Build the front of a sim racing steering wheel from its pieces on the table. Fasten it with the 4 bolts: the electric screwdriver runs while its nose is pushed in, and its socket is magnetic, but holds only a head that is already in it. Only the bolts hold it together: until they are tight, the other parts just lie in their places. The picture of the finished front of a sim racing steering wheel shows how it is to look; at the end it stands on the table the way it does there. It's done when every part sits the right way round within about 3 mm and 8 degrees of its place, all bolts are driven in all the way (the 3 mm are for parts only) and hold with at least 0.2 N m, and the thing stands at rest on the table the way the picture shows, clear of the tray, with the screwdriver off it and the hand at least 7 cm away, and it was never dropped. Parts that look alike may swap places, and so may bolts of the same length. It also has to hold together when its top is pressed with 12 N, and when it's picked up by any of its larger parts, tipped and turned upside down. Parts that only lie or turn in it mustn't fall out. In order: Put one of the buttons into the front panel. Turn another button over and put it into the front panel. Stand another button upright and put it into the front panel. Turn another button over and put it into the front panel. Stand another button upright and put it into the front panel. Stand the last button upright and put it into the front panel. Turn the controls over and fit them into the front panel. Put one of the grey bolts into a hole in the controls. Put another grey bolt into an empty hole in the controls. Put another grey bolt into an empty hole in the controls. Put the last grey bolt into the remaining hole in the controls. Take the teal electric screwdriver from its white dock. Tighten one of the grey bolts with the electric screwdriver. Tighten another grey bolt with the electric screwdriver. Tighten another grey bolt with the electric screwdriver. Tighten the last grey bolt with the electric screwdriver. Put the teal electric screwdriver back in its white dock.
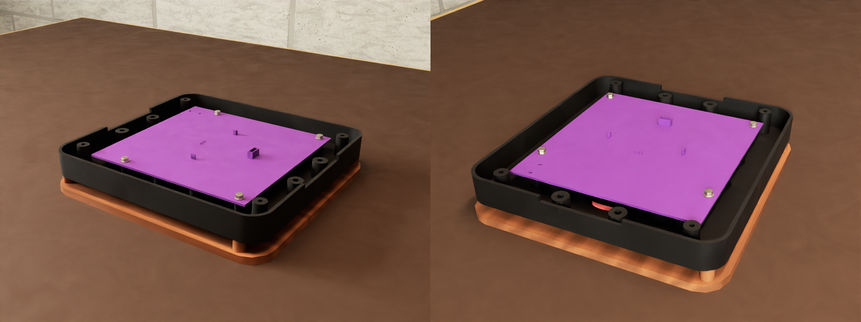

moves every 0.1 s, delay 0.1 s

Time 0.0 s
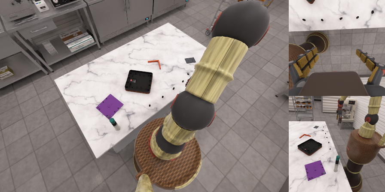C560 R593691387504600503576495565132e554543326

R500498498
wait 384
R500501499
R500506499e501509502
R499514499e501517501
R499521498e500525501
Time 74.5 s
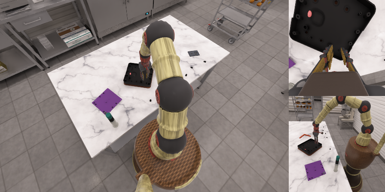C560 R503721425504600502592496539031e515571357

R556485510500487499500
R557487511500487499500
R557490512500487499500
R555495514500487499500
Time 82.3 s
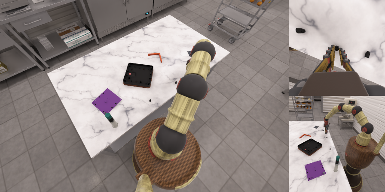C560 R604739446502600504533496594015e568604370

hold
hold
hold
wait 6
R499497499500500498500
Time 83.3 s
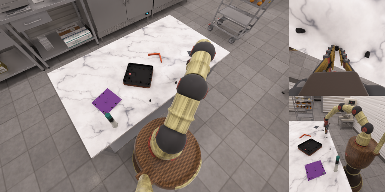C560 R604739446502600504533496594015e568604370

R499496499499500496500
R498495500498500493500
R498495500496500489500
R497495500494500485500
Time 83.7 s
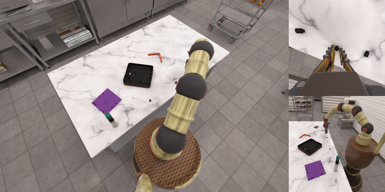C560 R604738446508600502533495594015e566603371

R496496499493500482500
R496496500493500481500
R497497499493500481500
R498497500493500481500
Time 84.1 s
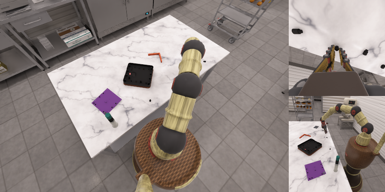C560 R604737446531595493532497595015e558604374

R498498500492500481500
R497498501492500481500
R496498500493500480500
R496499500493500480500
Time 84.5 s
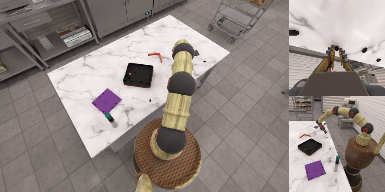C560 R603736447553583483532499595015e549612379

R497500499493500481500
R498501500493500482500
R498501499494500483500
R497501498495500486500
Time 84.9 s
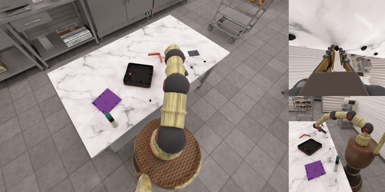C560 R603736447572565476531500595015e541625383

R498500498497500491500
R499499498499500495500
hold
hold
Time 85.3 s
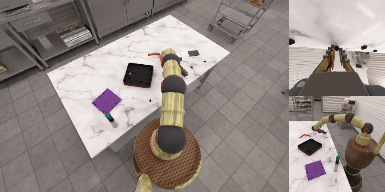C560 R602736447579556474532500595015e538634385

hold
hold
R500498499500500500514
R500498498500500500509
hold
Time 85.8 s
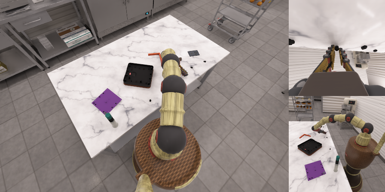C560 R602736447579556474532500595015e537635385

hold
R500497499
hold
hold
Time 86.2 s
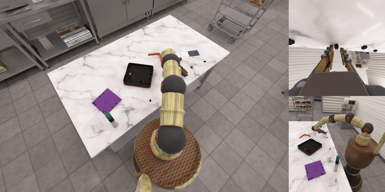C560 R602736447579556474532500595024e537635385

R500498498
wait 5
R500498498500500500506
R500496498500500501500
R501494499501500503500
R501490499503500507500
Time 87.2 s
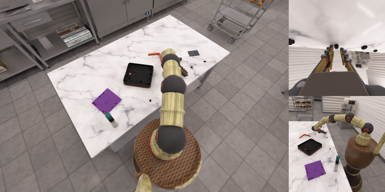C560 R602736447579556474532500595024e538635385

R501489497504500511500
R501489497506500514500
R501493497507500517500
R501494498507500519500
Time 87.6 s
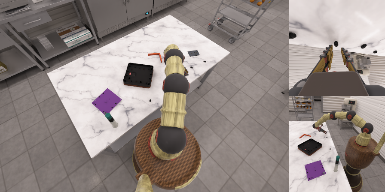C560 R603734447573565476531500595030e541623383

R501494498507500519500
R501493497508500519500
R501493497508501519500
R502492497507501520500
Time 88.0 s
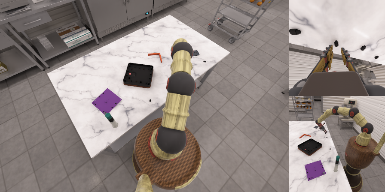C560 R602733447552584485531498595030e548609379

R503493498507500520500
R504493498507500519500
R504494497508500519500
R503494497508500519500
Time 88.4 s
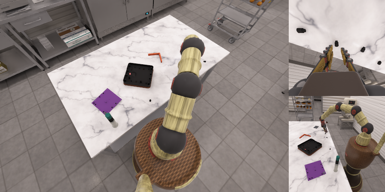C560 R603732447531595493532497595030e557600374

R504495497507500519500
R504496497507500519500
R503498497507500518500
R502502497506500515500
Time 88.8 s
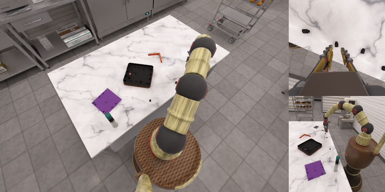C560 R604731447503600504534495594030e567597369

R502504498505500512500
R501506499503500507500
R501506499
R499503498
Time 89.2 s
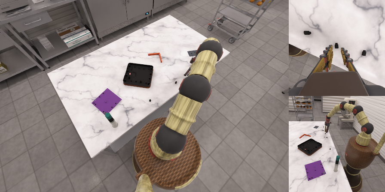C560 R604733446487599511535495594030e573600367

hold
hold
hold
hold
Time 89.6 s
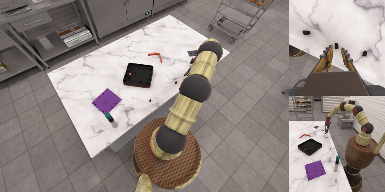C560 R604734446486598511535495594030e574601367

hold
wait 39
R500499498
R500500498500499501500
R499503498500497501500
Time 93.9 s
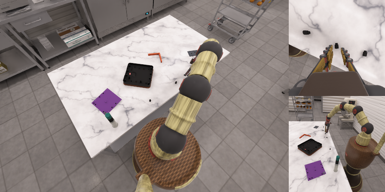C560 R604734446486598511535495594030e574601367

R499507499500496500500
R499511500501496500500
R500511500501497500500
R500510498500497500479
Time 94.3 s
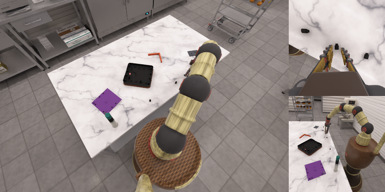C560 R604738446485598510530495595030e574604368

R500506498
R499502499
hold
hold
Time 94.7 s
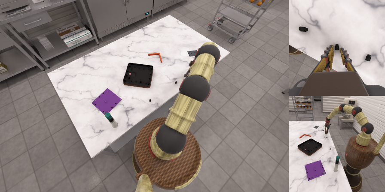C560 R604741446485598509528495596019e575606369

hold
hold
hold
hold
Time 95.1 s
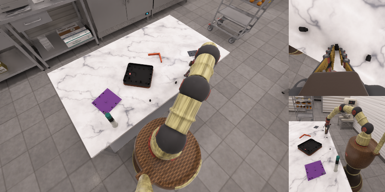C560 R604741446485598509528495596016e575607369

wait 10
R500496499
R500493499501500499500
R498488498499499495500
R495485497498498491500
R492484498496498486500
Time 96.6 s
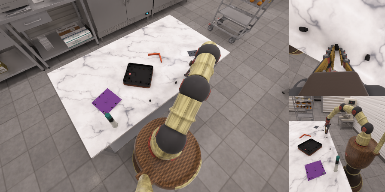C560 R604740446487599509527495596016e573604368

R490487498496497482500
R489489499496497480500
R488490499497496480500
R487491500498496480500
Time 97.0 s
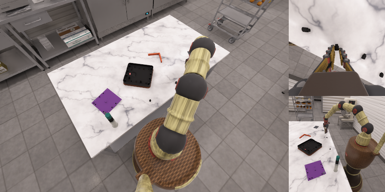C560 R601734446509600504522494597016e563597370

R486493499498496480500
R486494500498497479500
R486494500497497479500
R486496500497497479500
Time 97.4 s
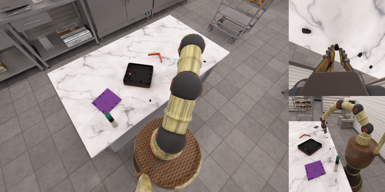C560 R597731446535594503515491598016e551594371

R486497500497496479500
R486499499497496479500
R486499500497497479500
R486499500497498479500
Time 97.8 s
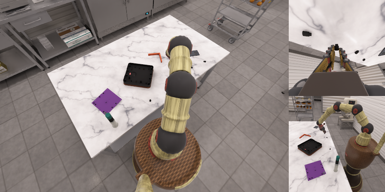C560 R592730447559580501508492599016e539599374

R486500500497497479500
R486500499497497479500
R486502499496498480500
R487504498496498480500
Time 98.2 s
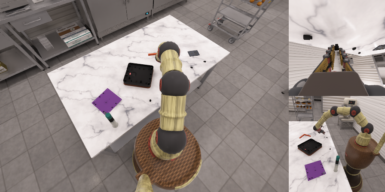C560 R587730447577564501503495600016e528610377

R489506498496498481500
R492508498497499485500
R495509498498499490500
R498508498
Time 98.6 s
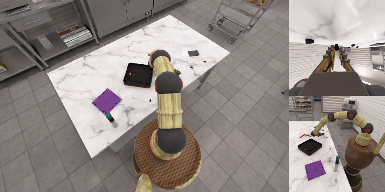C560 R582732447591540500500501600016e521625380

R499505498500499498500
hold
R500499499
hold
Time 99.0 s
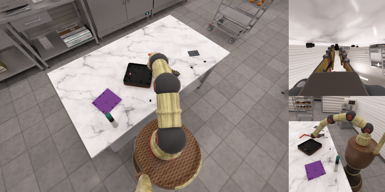C560 R582735447593536500499502600016e520631381

hold
hold
hold
R500499498
R500500498
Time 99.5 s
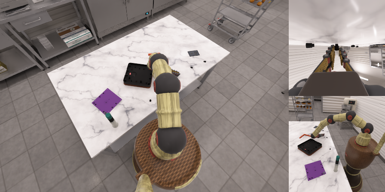C560 R582735447593536500499502600016e520631381

R500501499
R500502499
R500502499
R500498498
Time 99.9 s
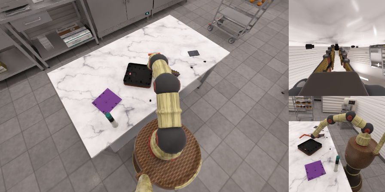C560 R582736447593536500499502600016e520632381

hold
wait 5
R500498498500500500514
hold
hold
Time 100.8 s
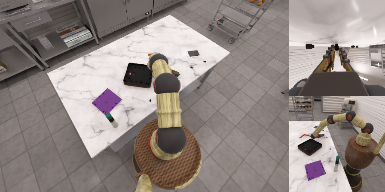C560 R582735447593536500499502600016e520632381

hold
hold
hold
hold
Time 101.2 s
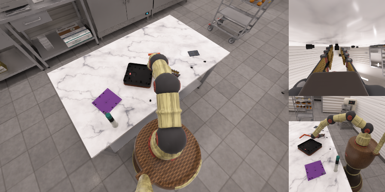C560 R582736447593536500499502600030e520632381

hold
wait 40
R500498499500500503500
R500498499501500506500
R501497499501500512500
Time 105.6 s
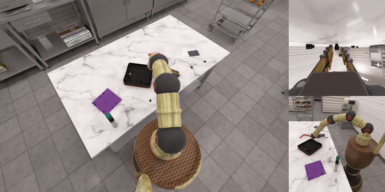C560 R582736447593537500499502600030e520631381

R502497499501500516500
R502496499501501519500
R502498498501501520500
R501498498501500521500
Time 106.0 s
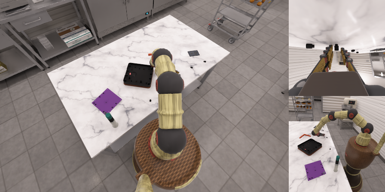C560 R583736447584555500499500600030e524620380

R502498498501500521500
R501498498501500521500
R501498499501500521500
R501497499501500521500
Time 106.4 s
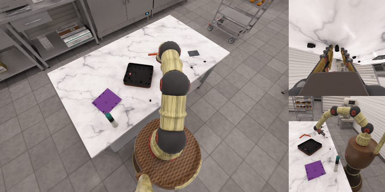C560 R583737447568573501499499600030e532607377

R501496499501500521500
R501496498501500521500
R501497498501500522500
R501498498501500522500
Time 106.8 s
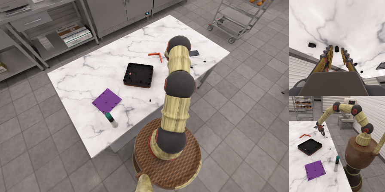C560 R583738447541591503500497600030e541598375

R501498499501500521500
R502498499501500520500
R501498498500500518500
R501498498500500513500
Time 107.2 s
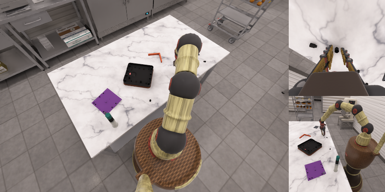C560 R582738447514599504501496600030e551595373

R500497499500500508500
R500498498500500504500
hold
hold
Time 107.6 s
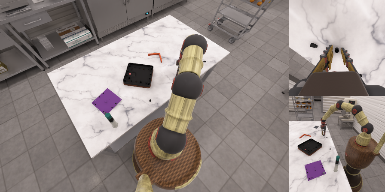C560 R582738447501600504501496600030e556596372

hold
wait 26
R500496498
R500493498
R500488498
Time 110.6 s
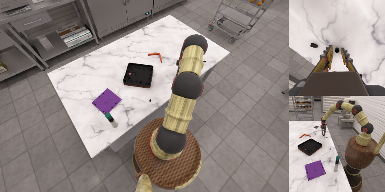C560 R582738447501600504501496600030e556596372

R500484499500501500500
R501482499501504500500
R502484499501508501500
R502491498500510501500
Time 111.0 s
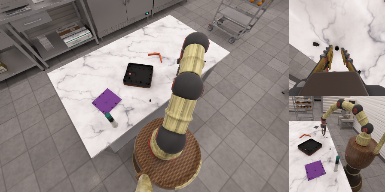C560 R583732447501600505505495600030e556592371

R501497498500510500500
R501502499500507500500
R500504500
R500503499500501500500
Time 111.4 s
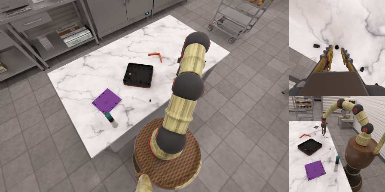C560 R583732447501600505516495599030e557591371

hold
hold
hold
hold
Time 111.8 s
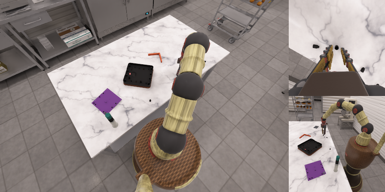C560 R583733447501600505517495598030e557592371

R500498499
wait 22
R500499499
R499501499
R499504499
R499507498
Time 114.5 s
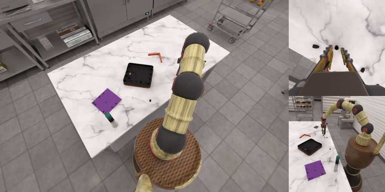C560 R583733447501600505517495598030e557593371

R500509498
R500509498500500500480
R500507499
R500505499
